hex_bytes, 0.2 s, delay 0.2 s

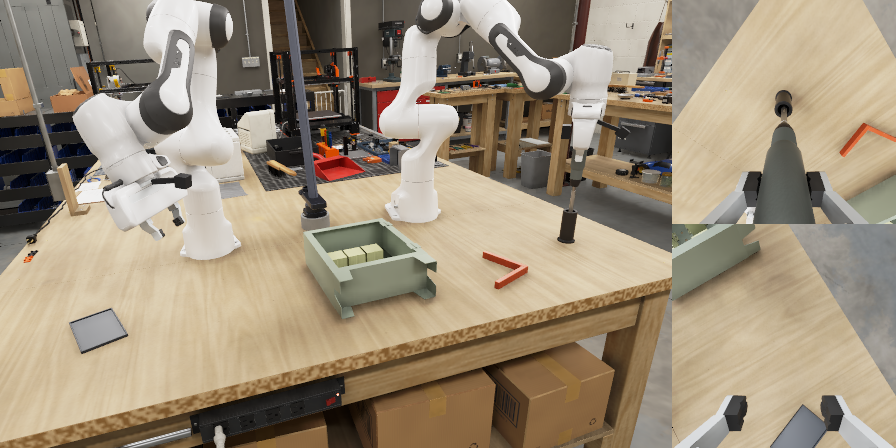R -369 332 864, 42 90 -10, -22 0 -97, 62. L 665 318 1231, -1 100 0, -47 0 -88, 37. Camera 582, -2 37 93, 100 5 0

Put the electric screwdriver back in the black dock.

8018008018008008003958027EC95C7FE7EF800A94
